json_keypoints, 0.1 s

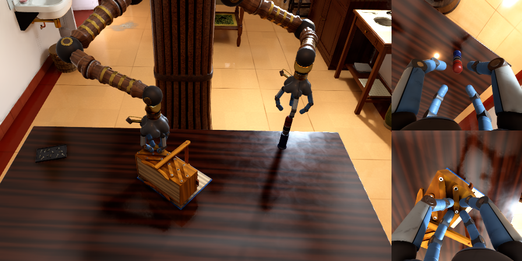R 647 -106 936, 0 -1 -100, -64 77 -1, 28, tips 0 -24 179, 23 0 179, 0 24 179, -23 0 179. L 457 538 1014, 0 0 -100, -97 23 0, 76, tips 0 47 179, 48 0 179, 0 -48 179, -48 0 179. Base. Camera 1720 49 1982, -75 2 -66, 1 100 2
{"right": {"points": [647.1, -105.0, 1055.7, 662.1, -124.7, 935.8, 631.4, -88.0, 935.5], "thumb": [0.0, -23.8, 179.2], "index": [22.7, -0.2, 178.7], "middle": [0.1, 23.7, 179.0], "ring": [-22.7, 0.0, 178.8]}, "left": {"points": [457.1, 538.3, 1133.7, 410.5, 548.9, 1013.6, 503.8, 526.7, 1013.8], "thumb": [0.0, 47.4, 178.7], "index": [47.7, -0.3, 179.1], "middle": [0.3, -48.1, 179.3], "ring": [-48.1, -0.3, 179.1]}, "base": [0.0, 0.0, 0.000]}

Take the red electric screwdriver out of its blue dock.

{"right": {"points": [647.4, -104.9, 1056.9, 662.6, -124.7, 937.1, 631.6, -87.6, 936.7], "thumb": [0.0, -24.5, 179.3], "index": [23.2, -0.4, 178.9], "middle": [-0.2, 24.5, 179.2], "ring": [-23.8, -0.3, 179.3]}, "left": {"thumb": [0.0, 47.5, 178.7], "index": [48.2, -0.3, 179.0], "ring": [-48.1, -0.3, 179.0]}, "base": [0.2, 0.1, 0.000]}
